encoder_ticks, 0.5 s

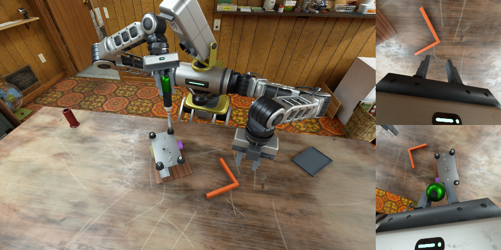R joints 121 29 -67 106 -70 98 -134, 352 -35 307, 33 28 -90, 65 -76 0, 31. L joints 112 51 -90 89 -76 107 -140, 460 280 171, 0 0 -100, 0 100 0, 39. Torso joints 224. Base. Camera 822 219 635, -69 -26 -68, -34 94 -1
3420,2376,1290,3252,1254,3164,524,31,3320,2633,1021,3066,1181,3261,457,39,224,0,0,2048

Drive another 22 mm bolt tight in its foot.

3406,2390,1290,3283,1245,3151,536,0,3320,2633,1021,3066,1181,3261,458,39,224,0,0,2048
